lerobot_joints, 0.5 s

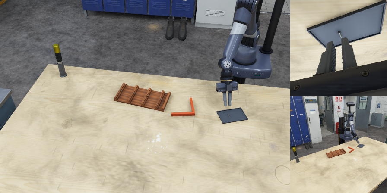R joints 22 38 104 62 24 84, 531 -106 60, 52 17 -84, -32 95 0, 13. Torso joints 430. Base. Camera 1851 -291 1256, -73 -16 -67, -19 98 -2
{"j1.pos": 22.2, "j2.pos": 38.0, "j3.pos": 104.0, "j4.pos": 62.1, "j5.pos": 23.9, "j6.pos": 84.1, "grip.pos": 12, "t1.pos": 430.0, "forward.pos": 0.0, "left.pos": 0.0, "turn_left.pos": 0.0}

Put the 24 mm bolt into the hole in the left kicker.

{"j1.pos": 21.6, "j2.pos": 39.4, "j3.pos": 103.3, "j4.pos": 63.6, "j5.pos": 23.3, "j6.pos": 83.0, "grip.pos": 12, "t1.pos": 430.0, "forward.pos": 0.0, "left.pos": 0.0, "turn_left.pos": 0.0}
